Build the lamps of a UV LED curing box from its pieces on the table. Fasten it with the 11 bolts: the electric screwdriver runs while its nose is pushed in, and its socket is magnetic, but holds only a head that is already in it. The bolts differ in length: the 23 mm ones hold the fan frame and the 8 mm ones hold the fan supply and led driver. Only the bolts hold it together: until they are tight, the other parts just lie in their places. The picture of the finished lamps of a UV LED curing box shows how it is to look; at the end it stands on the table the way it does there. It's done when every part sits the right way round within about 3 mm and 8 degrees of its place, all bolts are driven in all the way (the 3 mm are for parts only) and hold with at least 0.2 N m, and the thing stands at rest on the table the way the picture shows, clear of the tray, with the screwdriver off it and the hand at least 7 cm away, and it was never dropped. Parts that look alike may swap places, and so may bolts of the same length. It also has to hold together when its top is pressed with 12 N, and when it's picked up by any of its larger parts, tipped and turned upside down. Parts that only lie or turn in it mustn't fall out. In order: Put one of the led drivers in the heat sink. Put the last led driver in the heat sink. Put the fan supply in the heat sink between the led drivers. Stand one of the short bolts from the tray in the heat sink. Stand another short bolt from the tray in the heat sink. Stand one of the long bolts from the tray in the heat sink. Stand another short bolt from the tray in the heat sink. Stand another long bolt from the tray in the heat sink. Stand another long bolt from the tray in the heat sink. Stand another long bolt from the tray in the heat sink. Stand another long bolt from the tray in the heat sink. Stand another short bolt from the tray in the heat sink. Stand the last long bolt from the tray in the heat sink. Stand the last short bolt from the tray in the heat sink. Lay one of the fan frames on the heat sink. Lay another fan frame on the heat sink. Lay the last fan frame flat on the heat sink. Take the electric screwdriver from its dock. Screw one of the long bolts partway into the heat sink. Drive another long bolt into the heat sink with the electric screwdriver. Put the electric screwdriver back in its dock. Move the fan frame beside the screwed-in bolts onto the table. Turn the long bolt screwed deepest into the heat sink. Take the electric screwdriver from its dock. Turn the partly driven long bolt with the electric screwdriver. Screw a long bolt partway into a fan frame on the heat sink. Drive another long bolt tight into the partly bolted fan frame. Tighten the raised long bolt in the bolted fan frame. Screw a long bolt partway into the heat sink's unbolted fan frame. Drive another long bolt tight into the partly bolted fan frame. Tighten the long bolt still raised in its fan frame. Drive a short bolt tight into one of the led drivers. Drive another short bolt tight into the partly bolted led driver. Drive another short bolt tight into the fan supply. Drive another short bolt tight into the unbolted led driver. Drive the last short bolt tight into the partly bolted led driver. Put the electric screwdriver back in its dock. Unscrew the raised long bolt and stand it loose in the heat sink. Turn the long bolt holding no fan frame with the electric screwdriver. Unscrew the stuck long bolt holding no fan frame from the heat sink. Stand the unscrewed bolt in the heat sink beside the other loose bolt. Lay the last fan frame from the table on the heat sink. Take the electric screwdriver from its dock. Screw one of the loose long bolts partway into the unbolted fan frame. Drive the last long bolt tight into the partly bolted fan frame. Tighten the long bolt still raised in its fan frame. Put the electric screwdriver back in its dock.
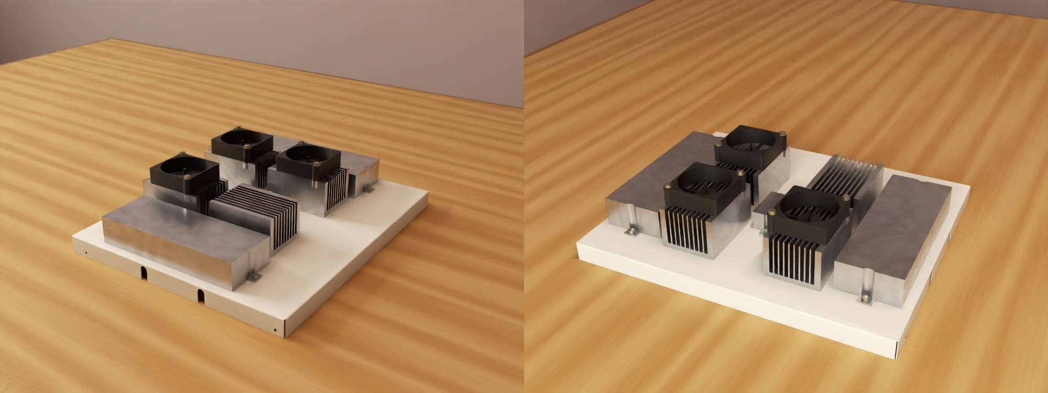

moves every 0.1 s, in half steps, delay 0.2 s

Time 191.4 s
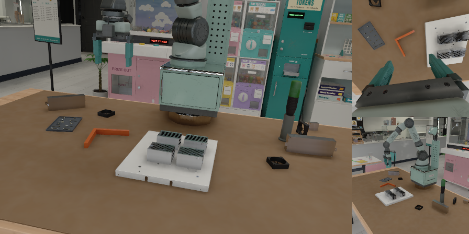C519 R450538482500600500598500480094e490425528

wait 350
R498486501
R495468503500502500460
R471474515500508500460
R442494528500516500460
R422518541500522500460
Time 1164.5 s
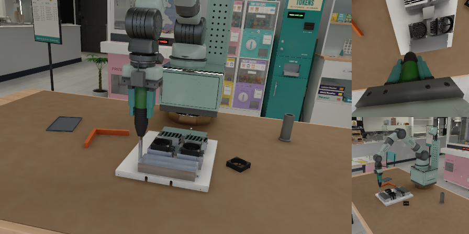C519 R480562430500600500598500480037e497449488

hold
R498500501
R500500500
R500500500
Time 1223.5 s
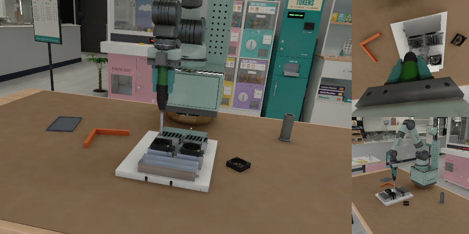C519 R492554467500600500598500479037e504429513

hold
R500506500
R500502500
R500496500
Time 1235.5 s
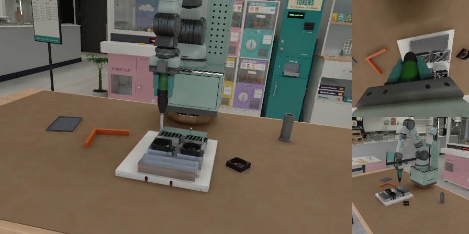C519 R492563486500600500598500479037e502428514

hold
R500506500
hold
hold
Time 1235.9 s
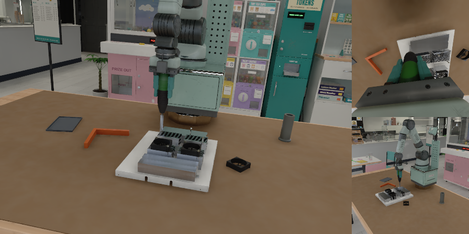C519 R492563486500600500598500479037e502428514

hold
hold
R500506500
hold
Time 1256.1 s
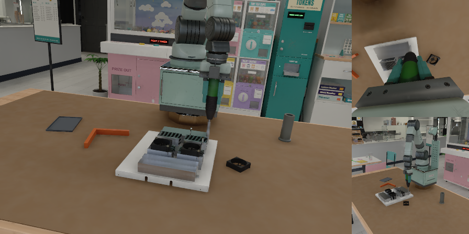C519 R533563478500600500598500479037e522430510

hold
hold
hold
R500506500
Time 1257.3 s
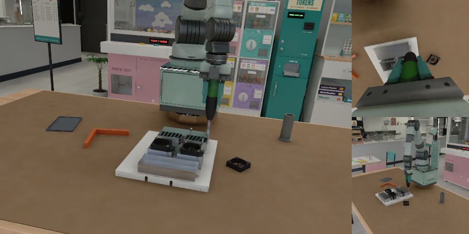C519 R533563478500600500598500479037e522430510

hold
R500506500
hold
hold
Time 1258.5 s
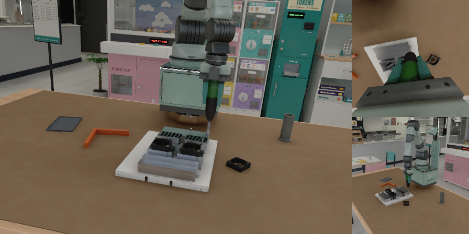C519 R533564478500600500598500479037e523431509

hold
R500506500
hold
hold
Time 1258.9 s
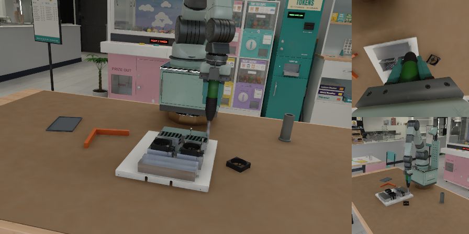C519 R533564478500600500598500479037e523431509

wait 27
R500504500
R500488500
R500466500
R507442500500498500500
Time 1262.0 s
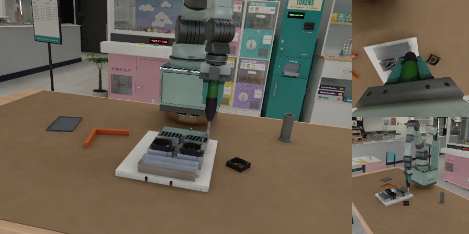C519 R533564478500600500598500479037e522430510

R519420499500494500500
R551424497500486500500
R579438495500476500500
R598448498500472500500
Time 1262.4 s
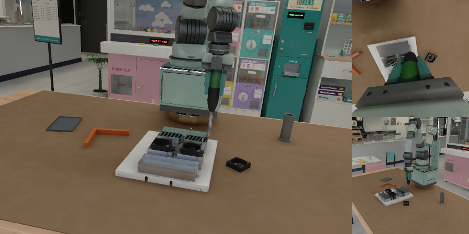C519 R535552478500600500598500482037e521424522

R600456504500470500500
R606462513499470498500
R606468517499470498500
R605470525500472500500
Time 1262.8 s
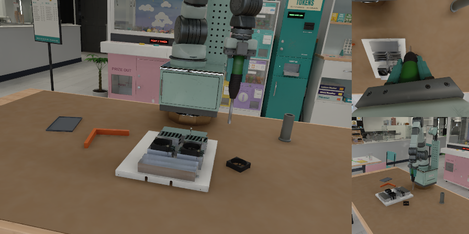C519 R555541478500600500600500502037e526424525

R604472531502472499500
R601476538502472499500
R600478543500472500500
R598480552499472498500
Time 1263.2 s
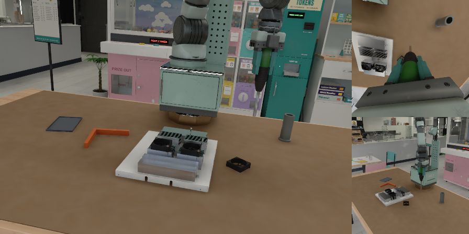C519 R577536483500600500597500522036e532425526

R596484558499472498500
R592488563500474500500
R590490567500474500500
R577496563502476499500
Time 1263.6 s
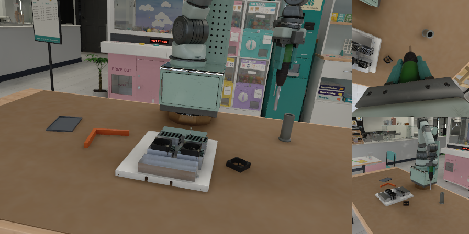C519 R596532494500600500591500541037e539426526

R564502558502480499500
R544514543500486500500
R527520525500492500500
R512516511
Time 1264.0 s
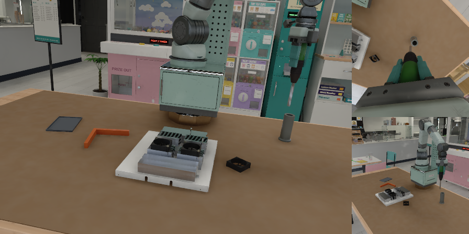C519 R611533507500600500583500555037e547429526

R504508502
R502504499
R499504498
R499504498
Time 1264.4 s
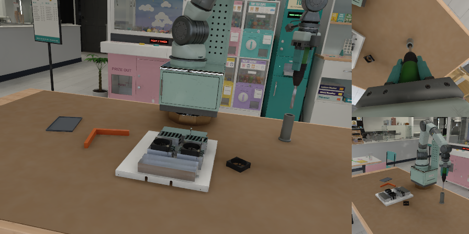C519 R614536509500600500582500557037e549430525

R497504499
hold
hold
hold
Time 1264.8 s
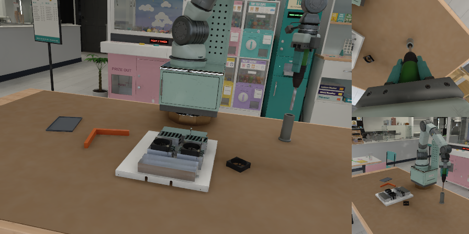C519 R614537509500600500582500557037e550431525

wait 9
R500508500499498498500
R502526499
R502542499
R499552498
R499554498
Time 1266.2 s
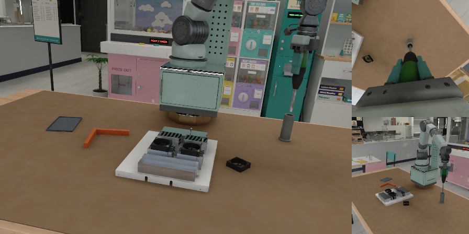C519 R614541509500600500582500558037e552432523

R500556500
R501556502
R498554501
R498548501
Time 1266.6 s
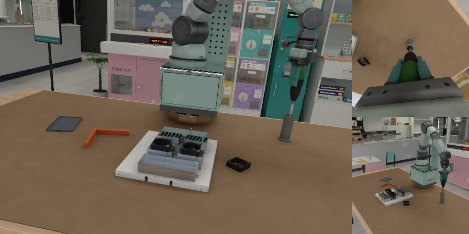C519 R614553509500600500582500558037e558437520

R500538500
R500524500
hold
R500500500
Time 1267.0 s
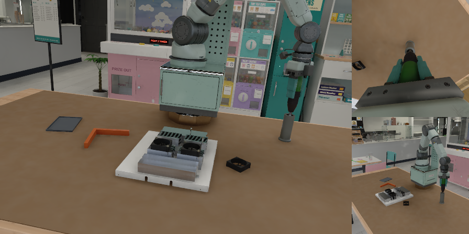C519 R614563509500600500582500558037e563441518

hold
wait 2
R500500500
R500504500
R500506500
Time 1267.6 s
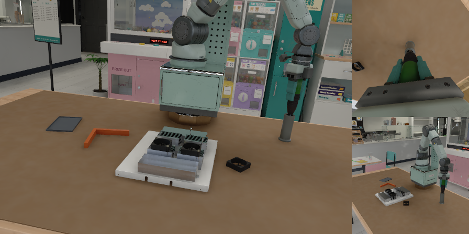C519 R614564509501600500582500558037e563441518

R500506500
R500506500
R500506500
R500506500
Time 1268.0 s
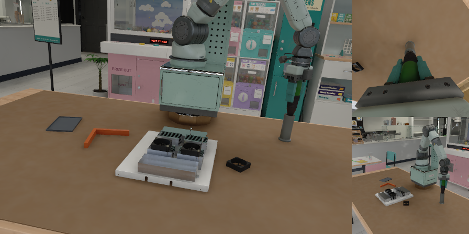C519 R614565509500600500582500558037e564442517

R500506500
R501506502
R500498500500500500500
hold
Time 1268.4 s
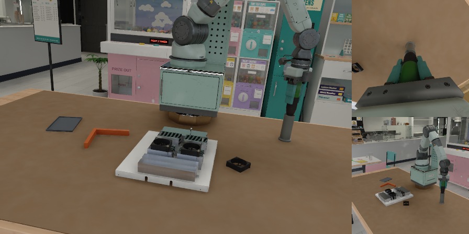C519 R613567509500600500582500558037e565443517

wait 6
R501500502500500500521
hold
hold
hold
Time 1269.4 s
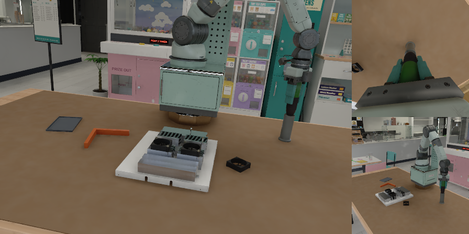C519 R613567509500600500582500558037e565443517

R500500500
hold
R500492500
R500476500
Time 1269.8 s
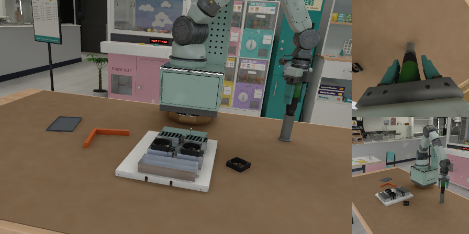C519 R614567509500600500582500558058e565443517

R498458501
R497444499
R497436499
R500434500
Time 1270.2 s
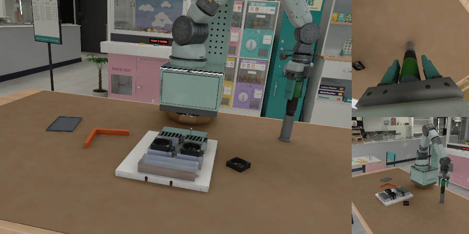C519 R613559509500600500582500558058e560439519

R500436500
R500438500
R502444499
R500454500
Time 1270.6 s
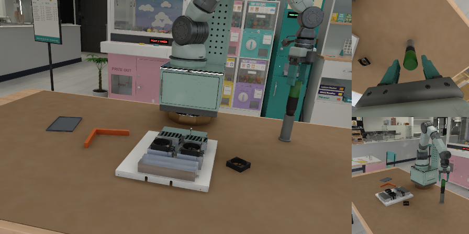C519 R613546509500600500582500558058e553433523

R500470500
R500486500
hold
hold
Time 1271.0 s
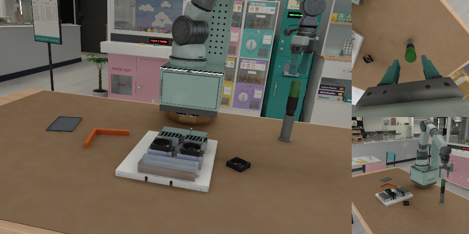C519 R613539509500600500582500558058e550431525

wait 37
R500498500
R499484498500502500500
R495470493500506500500
R479474473500520500500
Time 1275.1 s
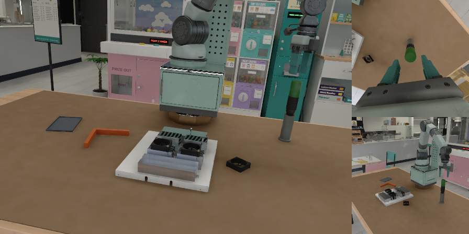C519 R613538509500600500582500557058e550431525

R458490449500540500460
R439508432500556500460
R429520425500562500460
R424526428500564500500
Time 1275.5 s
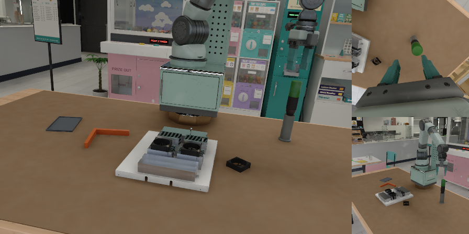C519 R606535500500600500593500536058e545428525

R423526434500564500500
R418528437500566500500
R414532438500566500471
R411534444500566500500
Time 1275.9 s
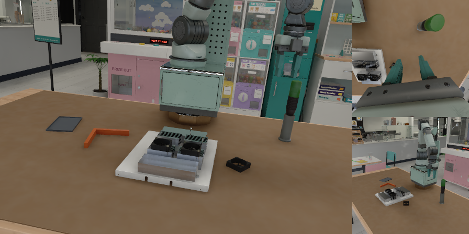C519 R590541486500600500599500490029e541428522

R406538451500566500500
R407538459498566501500
R404540462498568501500
R406540469500566500500
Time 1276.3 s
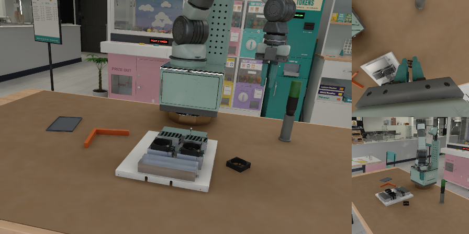C519 R571548475500600500583500445015e537429518

R404540473500566500500
R402542480500568500500
R401544483500568500500
R401548490501568502500
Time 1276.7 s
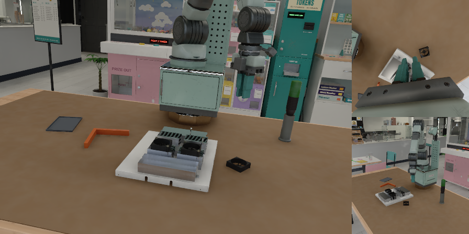C519 R551557470501600500548500412015e534431513

R407548495499568503500
R407550503498568501500
R411550508500566500500
R422548510500558500500
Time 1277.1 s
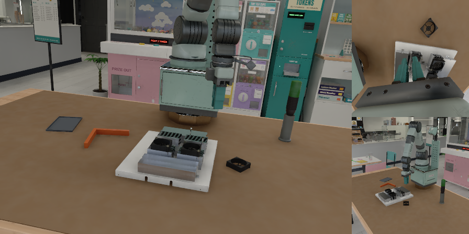C519 R531567468500600500500500400015e529435504

R437548511500548500500
R458546509500532500500
R477538506500516500500
R491526501498506501500
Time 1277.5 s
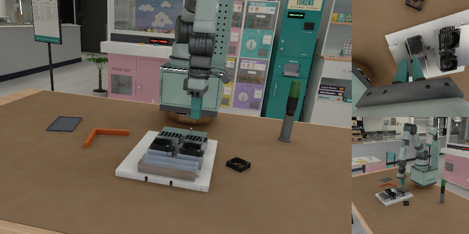C519 R518577470501600500466500406015e522440495

R497514499
R500508500
R502506499
R502506499
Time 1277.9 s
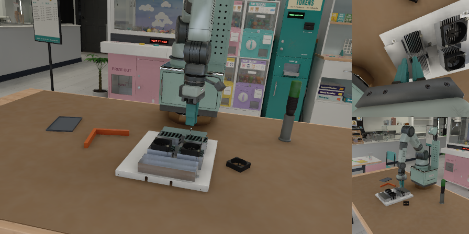C519 R517581471500600500463500407015e520443492

R502506499
hold
hold
hold
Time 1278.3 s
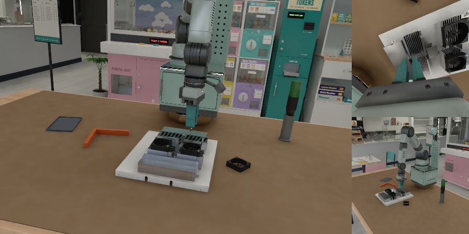C519 R517582471500600499464500407015e520444491

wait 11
R500504500
R500510500
R501514502
R501514502
R500512500
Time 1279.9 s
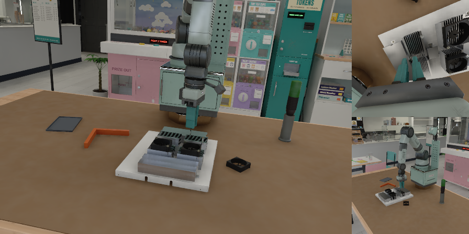C519 R517583471500600499464499407015e520445490

R499512498
R500510500
hold
hold
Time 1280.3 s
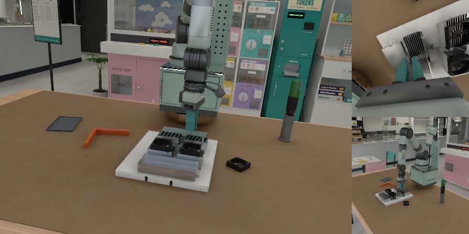C519 R517586471500600500464500407015e519447488

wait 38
R500500500502500499485
hold
hold
hold
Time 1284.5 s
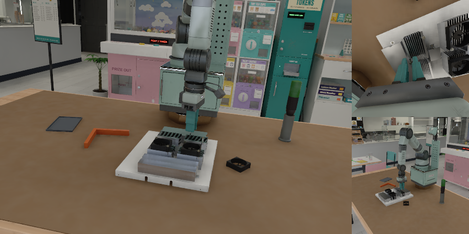C519 R517586471500600500464500407015e519447488

hold
hold
hold
hold
